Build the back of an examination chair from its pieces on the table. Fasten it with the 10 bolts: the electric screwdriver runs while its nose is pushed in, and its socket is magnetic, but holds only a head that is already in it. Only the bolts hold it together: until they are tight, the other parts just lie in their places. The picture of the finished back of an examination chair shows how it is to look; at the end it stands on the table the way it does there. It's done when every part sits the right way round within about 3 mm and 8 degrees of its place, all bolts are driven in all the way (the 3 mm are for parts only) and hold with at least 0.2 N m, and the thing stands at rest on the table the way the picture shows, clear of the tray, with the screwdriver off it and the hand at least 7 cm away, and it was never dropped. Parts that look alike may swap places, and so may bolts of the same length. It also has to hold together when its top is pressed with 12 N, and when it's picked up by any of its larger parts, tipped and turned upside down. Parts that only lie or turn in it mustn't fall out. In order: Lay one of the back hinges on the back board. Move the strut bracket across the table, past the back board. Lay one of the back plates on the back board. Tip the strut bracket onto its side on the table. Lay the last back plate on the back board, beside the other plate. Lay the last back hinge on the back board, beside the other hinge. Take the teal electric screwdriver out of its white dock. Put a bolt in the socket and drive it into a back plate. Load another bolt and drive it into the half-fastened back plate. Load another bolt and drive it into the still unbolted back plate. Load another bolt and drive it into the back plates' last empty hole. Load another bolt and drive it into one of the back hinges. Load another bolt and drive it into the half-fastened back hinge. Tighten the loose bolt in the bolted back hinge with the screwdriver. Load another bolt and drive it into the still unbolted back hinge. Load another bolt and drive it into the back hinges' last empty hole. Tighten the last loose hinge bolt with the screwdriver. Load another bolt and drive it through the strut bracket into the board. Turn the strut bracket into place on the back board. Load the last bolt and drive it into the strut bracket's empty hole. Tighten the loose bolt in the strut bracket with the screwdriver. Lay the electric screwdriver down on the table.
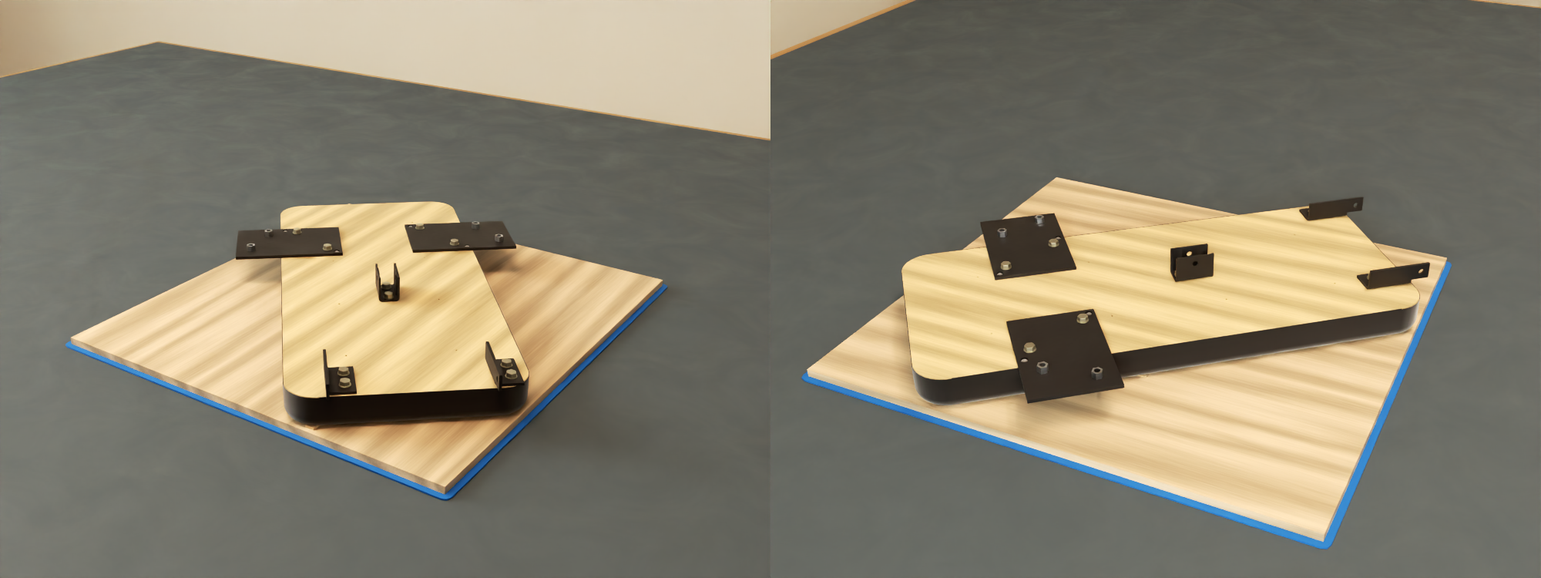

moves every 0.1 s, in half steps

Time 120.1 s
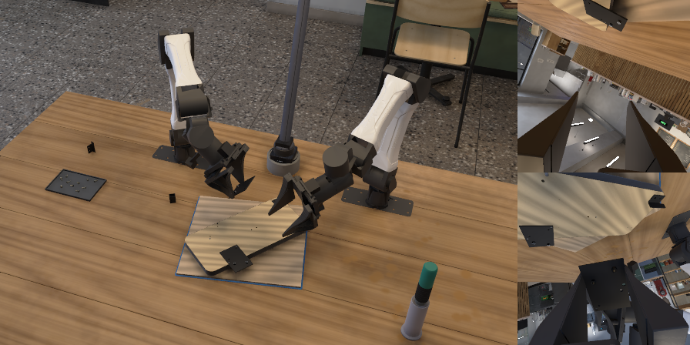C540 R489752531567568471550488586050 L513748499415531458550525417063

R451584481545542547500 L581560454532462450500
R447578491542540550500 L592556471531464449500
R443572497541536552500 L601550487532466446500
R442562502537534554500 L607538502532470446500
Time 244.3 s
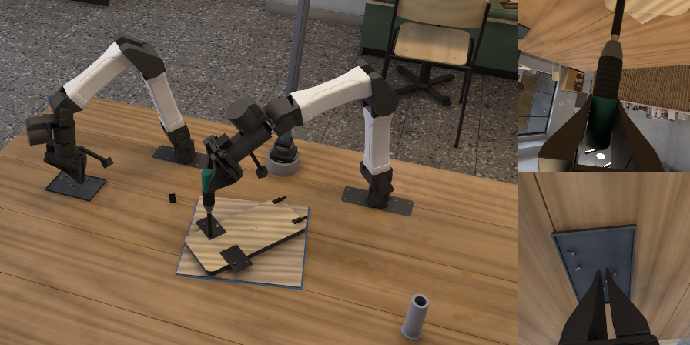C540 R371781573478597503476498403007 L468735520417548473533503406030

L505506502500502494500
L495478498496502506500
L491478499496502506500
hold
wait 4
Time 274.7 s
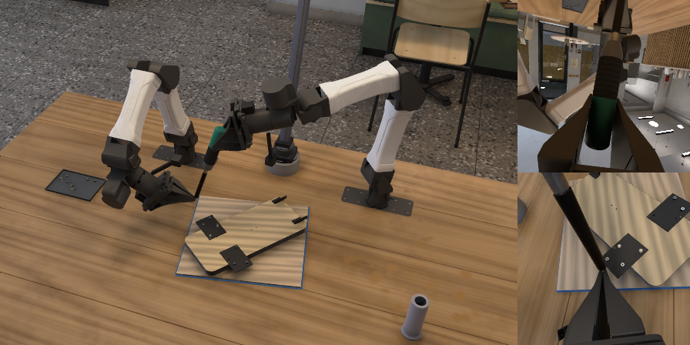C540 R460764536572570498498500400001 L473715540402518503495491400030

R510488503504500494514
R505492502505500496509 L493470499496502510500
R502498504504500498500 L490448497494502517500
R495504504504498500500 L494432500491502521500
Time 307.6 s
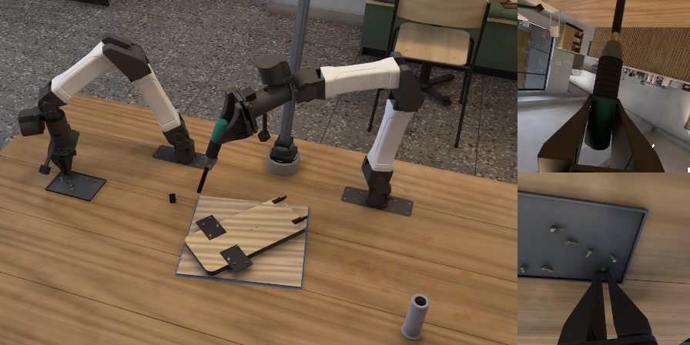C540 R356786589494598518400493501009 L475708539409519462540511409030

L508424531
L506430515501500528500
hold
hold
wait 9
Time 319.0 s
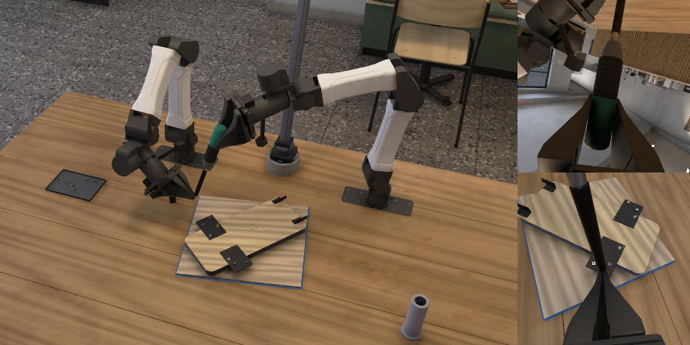C540 R459763537563562453459474412001 L473715540409518463540512409030

R499490498498502496500 L488472496498500512500
R501488497 L488478496499500509500
R503484497495498493500 L490490497500500506500
R507476497493496492500 L491498499501500502500
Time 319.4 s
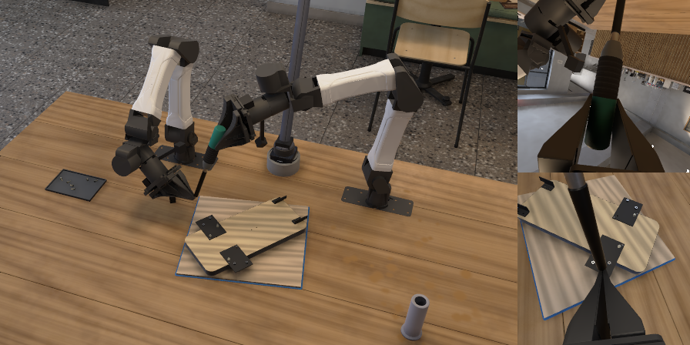C540 R459763537562562453459475412001 L472716540409519463540512409030

R509470496491496489500 L493510499499500498500
R513456495485494484500 L499544498500502485500
R522438495480490478500 L507584501501502471500
R522432495479486476500 L512592504502504467500
R521432494481482475500 L517586500498510468500
R522436491488474477500 L518584501494520470500
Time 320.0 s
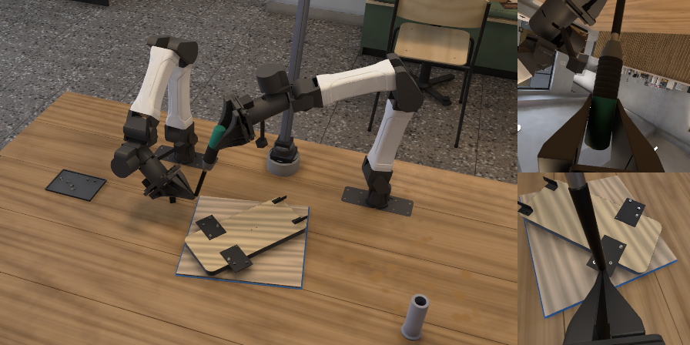C540 R460763537565563456463476410001 L472716541408519467536511407030

R524442490494466479500 L520586501492530469500
R527446491500460478500 L520586501490536470500
R527446493502458480500 L520586501489538468500
R528446495506460478500 L517588500491538467500
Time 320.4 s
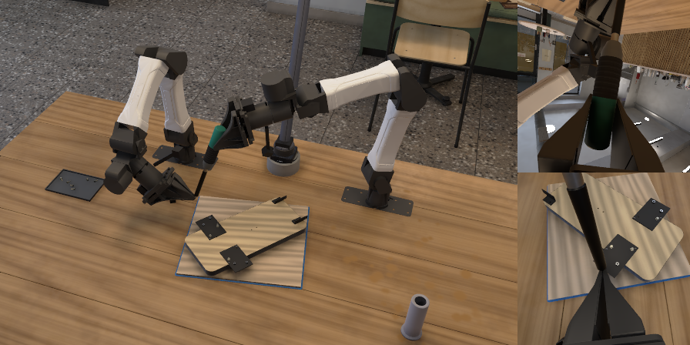C540 R460764537571568480487485402001 L473716541402517487513500401030

R527446498508464477500 L514590498493536466500
R527446498509474475500 L512588497497528467500
R527448498507484475500 L509588496500518468500
R520462496504494483500 L505550496499510481500
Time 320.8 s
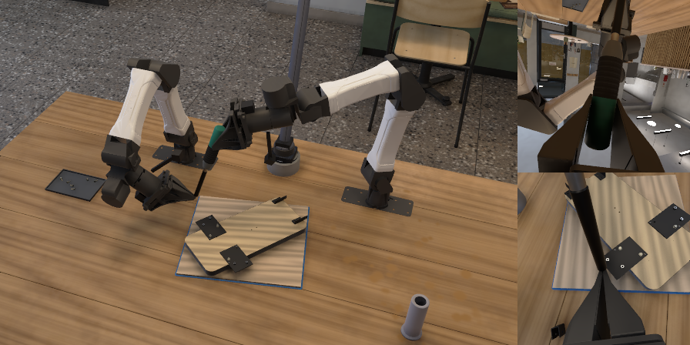C540 R460764537572569496504490401001 L473716541402517503495492400030

R510480498501498493500 L498500496495506498500
R509486501502498495500 L497486497497502503500
R509486501 L497484497
R509486501
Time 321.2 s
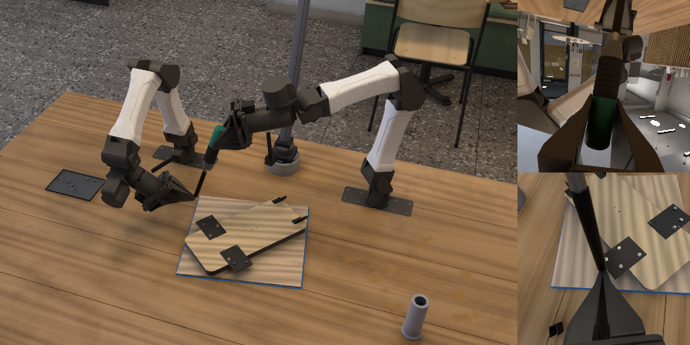C540 R460764537572570496505490401001 L473715541402517504495491401030

hold
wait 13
R509488501503500492514 L495486498498502505500
R505492502502500495509 L495474498497502508500
R501500502502498499500 L493454499495502515500
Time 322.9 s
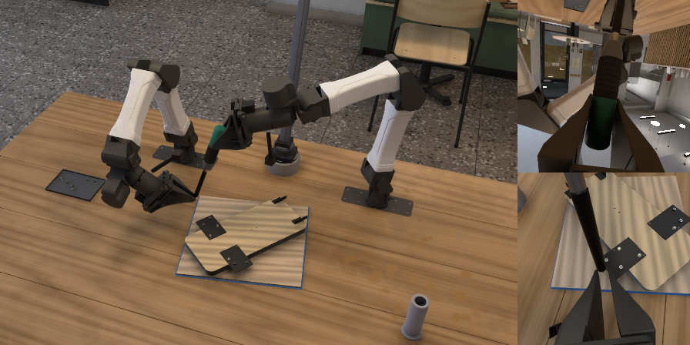C540 R460764537572569496505489401010 L473715541402517504494491401030

R496506502503498501500 L496436502495502519500
R489510500 L502420504494502522500
R485514500503500501500 L508408503492502523500
R480514499503500503500 L510400504
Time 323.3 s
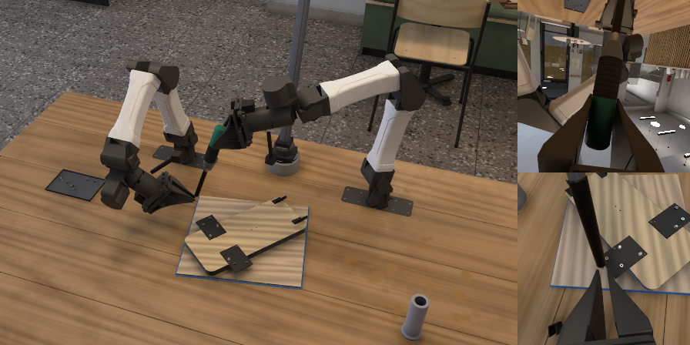C540 R459765537572569497505490401010 L473714541402517504495491401030

R483512500 L511402506
L508406503
hold
hold
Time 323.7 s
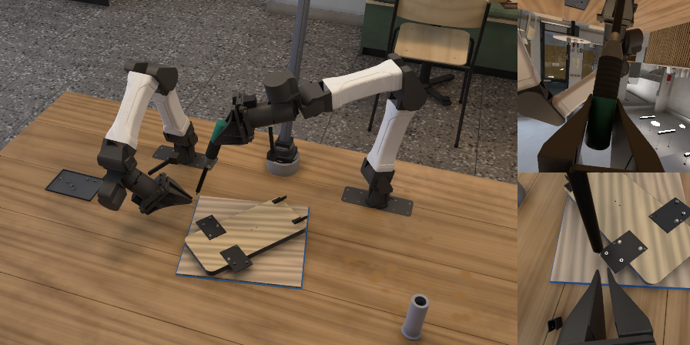C540 R457766537571570497505490401010 L474711541402517504494491401030

hold
R496504500
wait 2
L503424503
R499502492502500499500 L500432496493498520500
R504500483503504497500 L495442483496494517500
R509502459507510495500 L497454460500484511500
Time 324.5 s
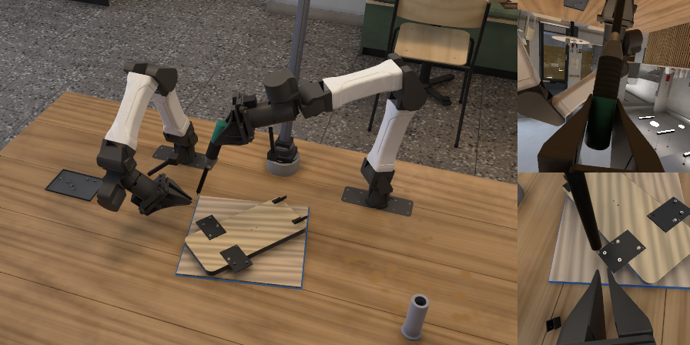C540 R457766536572570497504491401010 L475712540402518502496491400030

R517504435511514491500 L498468436504476505500
R526506410515516490500 L505486412507464497500
R535508395521520487500 L515500394511454491500
R539510400521518487500 L526502390513450490500
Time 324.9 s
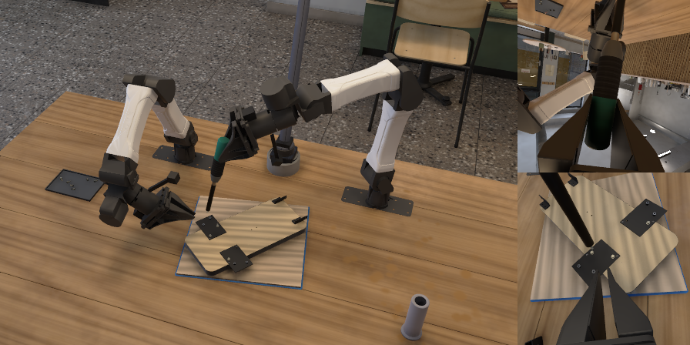C540 R462767521575566496493502400010 L477718526406530483517498401030

R537514416519516488500 L531496395510452492500
R527512439513512490500 L527484413505460496500
R518508465508506493500 L519476436501470502500
R510504481 L507472458497482510500
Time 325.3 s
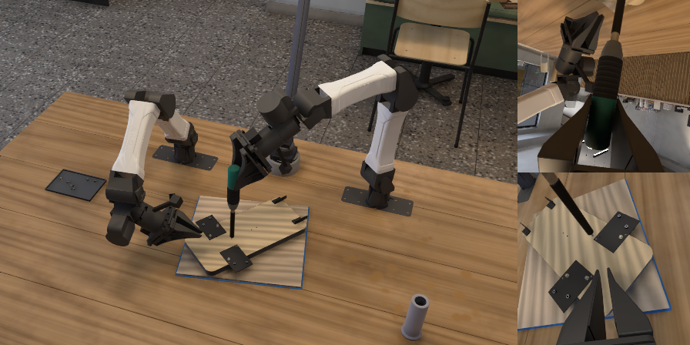C540 R467769509578562496485512402010 L485725510419545463543502410030

L497474477495490515500
L491474489
L493476492492496516500
L494468491
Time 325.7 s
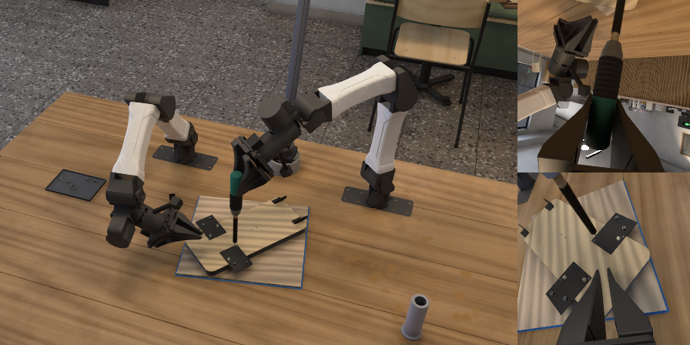C540 R467769508578562495485512402010 L486728509420545460545502411030

L494460491
L493448492
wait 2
L491444493
hold
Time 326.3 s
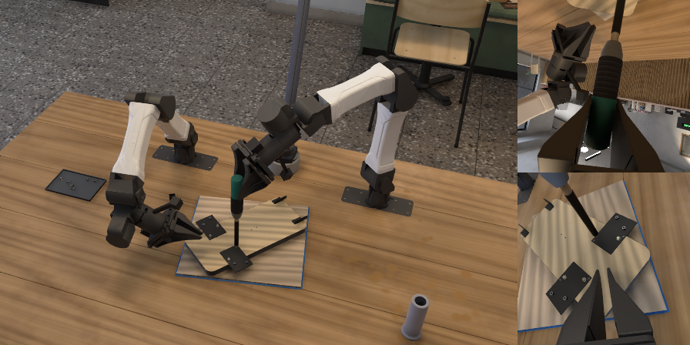C540 R467769508578562495485512402010 L486730509421546460546502411030

hold
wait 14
L488448492492498518500
L484460492493498516500
L482466492495498515500
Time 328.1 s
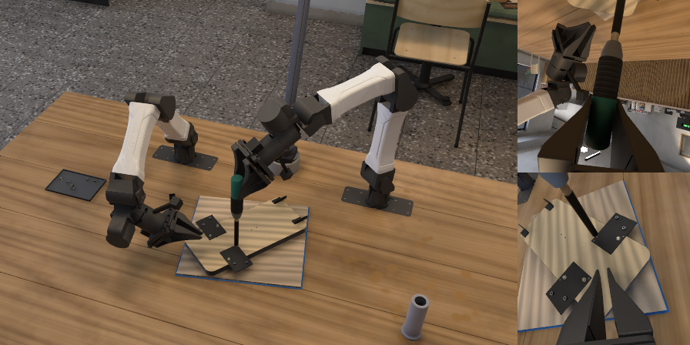C540 R467769508578562495485512402010 L486730509421546460546503411030

L482466488
hold
hold
hold
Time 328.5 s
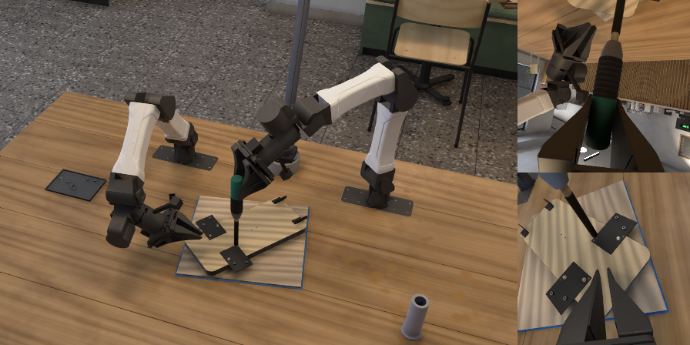C540 R467769508578562495485512402010 L486730509421547460546503411030

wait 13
L481466490493500514500
L481468490
L482468488495500513500
L482470488
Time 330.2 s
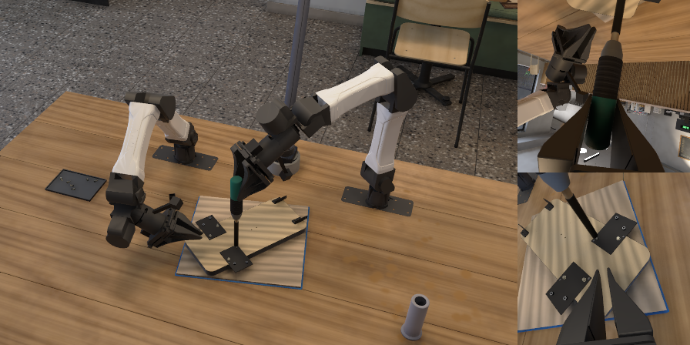C540 R467769508578562495485512402010 L486731509421547461546504411030

L481470486494498511500
L486466482
L484466487
L478468500495502513500
L477468501
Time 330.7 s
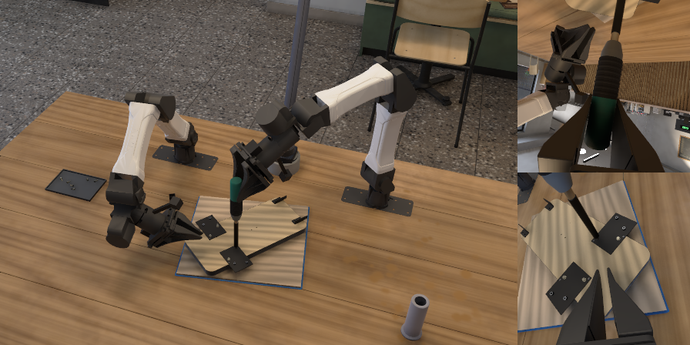C540 R467769508578562495485512402010 L486731509421547461546503411030

L478470498494502511500
L483470490494500511500
L490470480494498511500
L489472479494496511500
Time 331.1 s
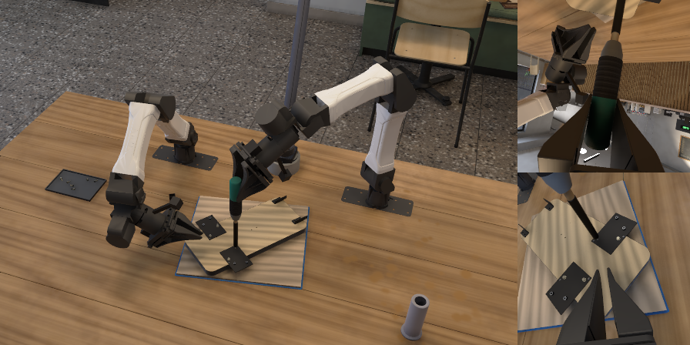C540 R467769508578562495485512402010 L486731508421547460546503412030

L488472481
L484472492494500511500
L479474502494504511500
L479474502
L480476499
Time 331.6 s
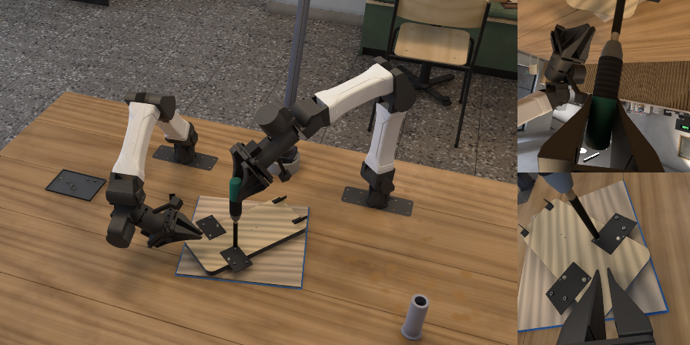C540 R467769508578562495485512402010 L485731509421547461546503411030

L484476492496500510500
L489478483496498510500
L490478480
L489478483495498509500
L485478489
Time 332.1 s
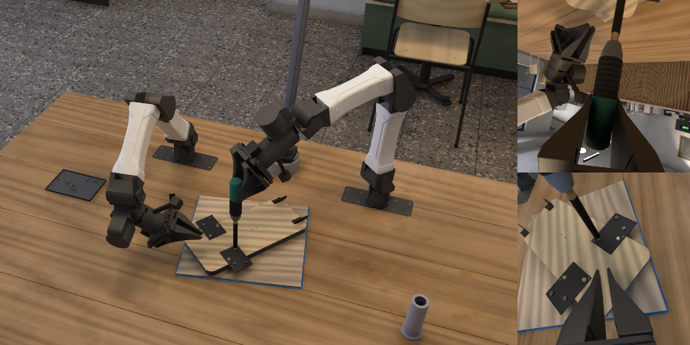C540 R467769508578562495485512402010 L486732508421547460546504412030

L480478498495500509500
L480478498
L481478497495502509500
hold
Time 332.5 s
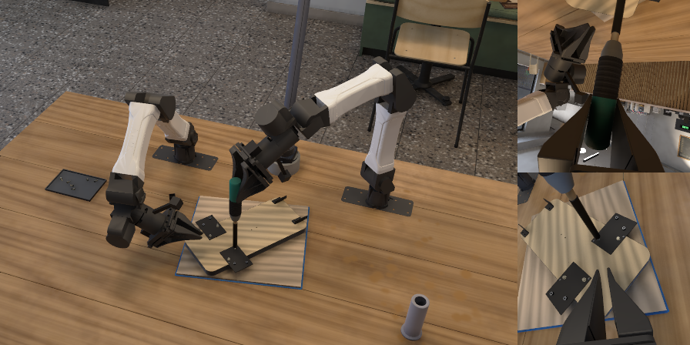C540 R467769508578562495485511402010 L485732508421547461546503411030

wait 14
L488464496495500513500
L493444499493500516500
L496438502492500518500
L497438503
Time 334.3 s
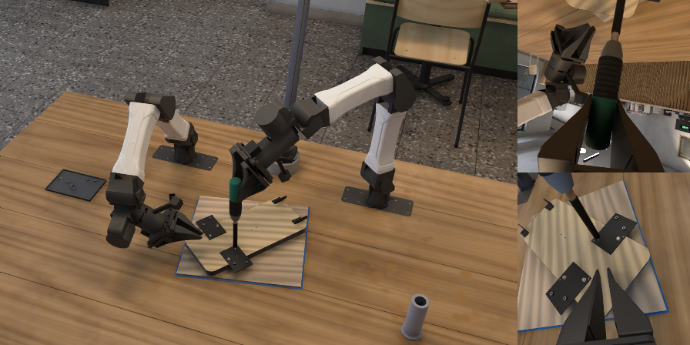C540 R467769508578562495485511402010 L485731508421547460547504412030

L497438503
hold
hold
hold
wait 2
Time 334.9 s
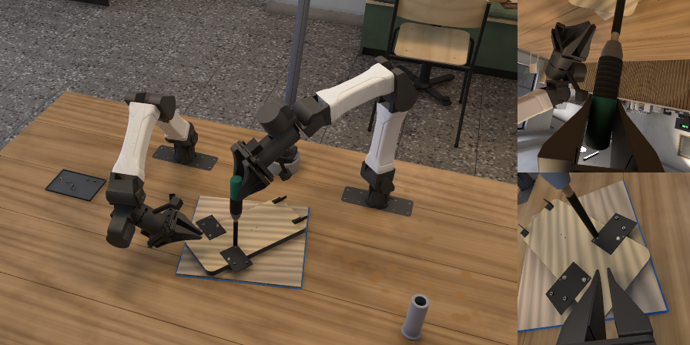C540 R467769508578562495485511402010 L486730509421546460546504411030

hold
hold
hold
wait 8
L493452499493500514500
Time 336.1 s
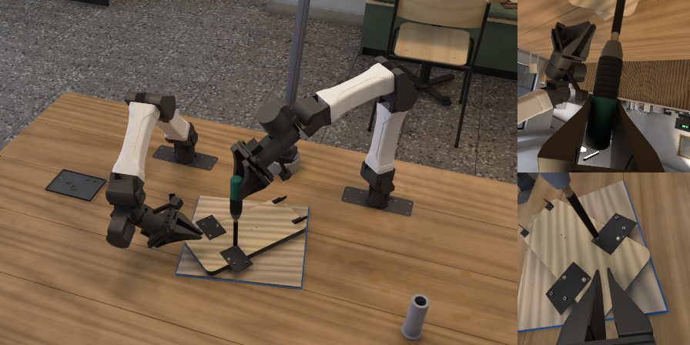C540 R467769508578562495485511402010 L486730509421546460546504411030

L493458499495500513500
L492458497495500513500
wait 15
L488456496
L484460493493500514500
L484466492
L481468490495500513500
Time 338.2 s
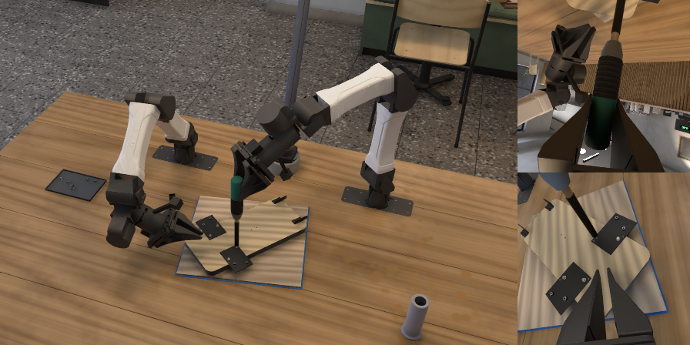C540 R467769508578562495485511402010 L486731509421547461546504412030

hold
L479468496494502511500
L480466499
L485466489
L488466481495498513500
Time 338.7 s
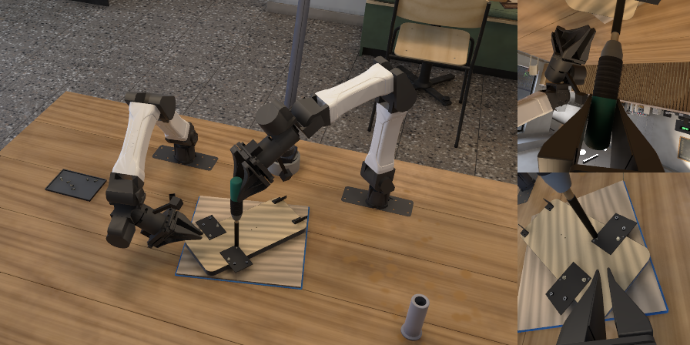C540 R467769508578562495485511402010 L486731508421548461546504412030

L486468482
L484468487494498511500
L479468496494500511500
L477470503494504511500
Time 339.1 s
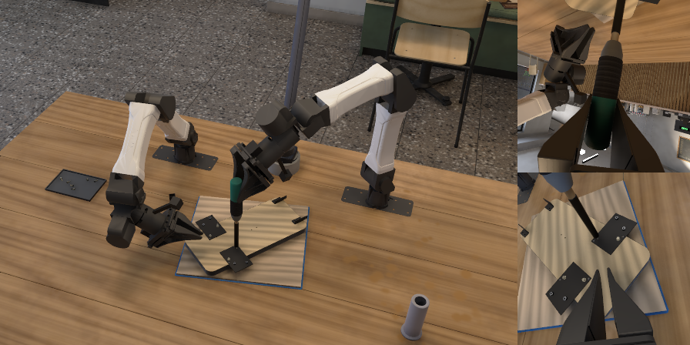C540 R467769508578562495485511402010 L486731508421548461546504412030

L477470503
L480472498
L484472487494498511500
L489472479494496511500
L488474481
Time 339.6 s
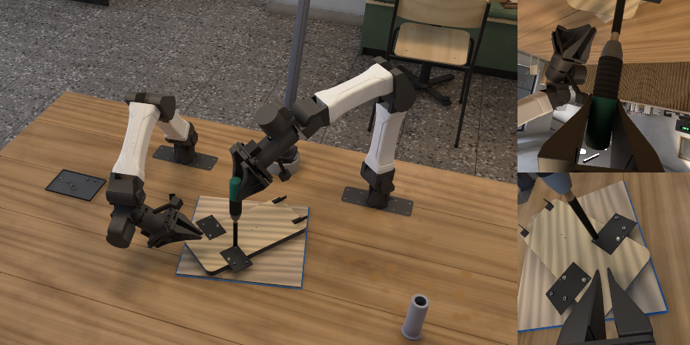C540 R467769508578562495485511402010 L486732508421547461547504412030

hold
L483474494496500510500
L477476503495504509500
L477476503
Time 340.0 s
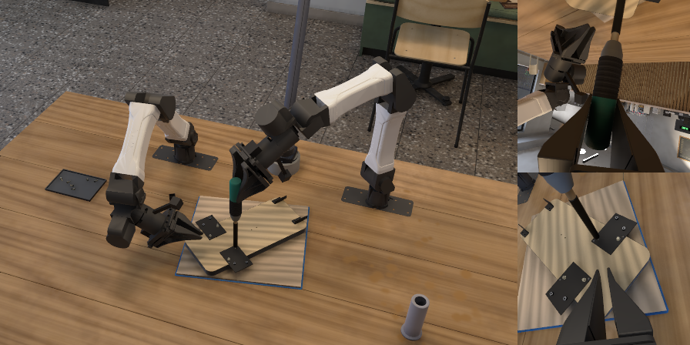C540 R467769508578562495485511402010 L485732509421547461546504411030

L480476499
L484476492496500510500
L488478486495498509500
L488478487
L487478488
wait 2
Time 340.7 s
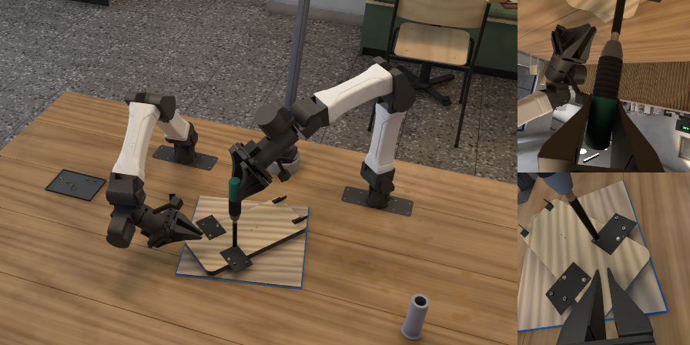C540 R467769508578562495485511402010 L485732508421547461546504411030

hold
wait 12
L490464491494500511500
L496446495491500515500
L498440496489500515500
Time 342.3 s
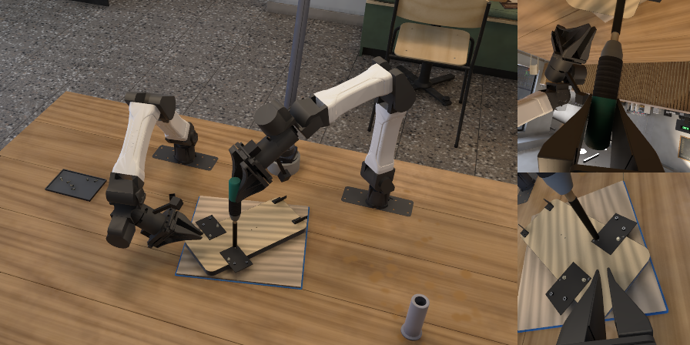C540 R467769508578562495485511402010 L485731508421547461546503411030

L499438498
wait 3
L496438495
hold
hold
